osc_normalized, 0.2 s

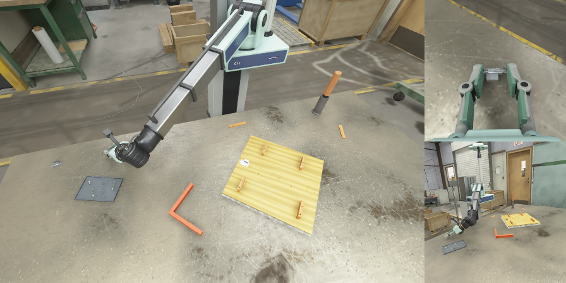R 438 -727 19, -66 -57 -49, -65 76 1, 35. Base. Camera 1029 -439 670, -61 16 -77, 26 96 -1

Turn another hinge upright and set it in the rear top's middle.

[0.000, 0.000, 0.000, 0.000, 0.000, 0.000, 0.40, 0.000, 0.000, 0.000]
